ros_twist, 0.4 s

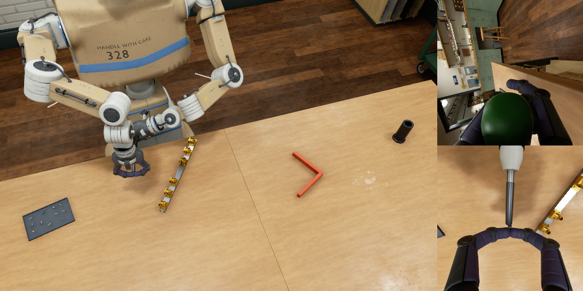R 468 -144 95, 0 1 -100, 26 97 1, 0, tips 0 -7 129, 0 6 130. L 286 -166 67, -22 -88 -43, 9 42 -90, 0, tips 0 2 140, 0 19 73. Base. Camera 1150 -151 1131, -54 24 -81, 40 92 1

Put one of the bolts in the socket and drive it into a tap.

right_twist: {linear: {x: -0.002, y: -0.001, z: -0.001}, angular: {x: -0.02, y: 0.01, z: 0.00}}
right_gripper: {position: 0.000}
right_thumb: {thumb_x: 0.000, thumb_y: 0.000, thumb_z: 0.000}
right_index: {index_x: 0.000, index_y: 0.000, index_z: 0.000}
left_twist: {linear: {x: 0.021, y: -0.004, z: 0.002}, angular: {x: 0.00, y: 0.00, z: 0.00}}
left_gripper: {position: 0.000}
left_thumb: {thumb_x: 0.000, thumb_y: 0.000, thumb_z: 0.000}
left_index: {index_x: 0.000, index_y: 0.000, index_z: 0.000}
cmd_vel: {linear: {x: 0.000, y: 0.000}, angular: {z: 0.000}}
